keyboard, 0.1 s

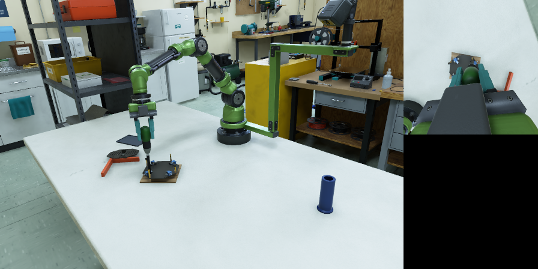R -229 398 972, 2 98 -21, -97 -3 -26, 36. Camera 590, -2 38 92, 100 6 0

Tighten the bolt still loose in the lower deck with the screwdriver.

> x36
